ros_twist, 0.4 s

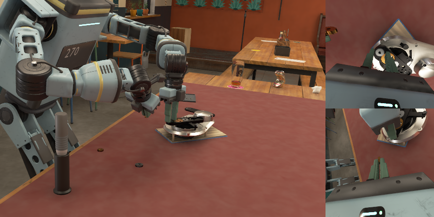R 473 -157 119, -8 68 -73, 94 -18 -28, 5. L 540 -65 84, -1 0 -100, 30 95 0, 31. Base. Camera 907 -1388 532, -28 92 -29, 95 31 6

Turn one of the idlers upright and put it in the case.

right_twist: {linear: {x: 0.008, y: 0.088, z: 0.062}, angular: {x: 0.57, y: 0.76, z: -0.67}}
right_gripper: {position: 0.000}
left_twist: {linear: {x: -0.014, y: 0.017, z: 0.096}, angular: {x: 0.00, y: 0.00, z: 0.33}}
left_gripper: {position: 0.034}
cmd_vel: {linear: {x: 0.000, y: 0.000}, angular: {z: 0.000}}
